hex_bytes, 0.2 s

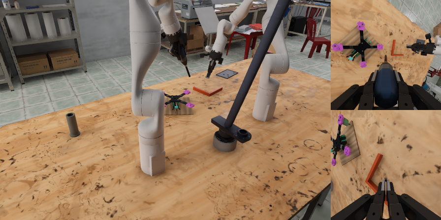R 273 586 1406, -33 86 -40, 23 48 85, 2. L 79 370 1150, 32 88 34, 55 -47 69, 34. Camera 1433, 0 52 86, 100 0 0

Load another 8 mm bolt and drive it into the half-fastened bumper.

8417028A989E85854EFFF800800800800800800B7F
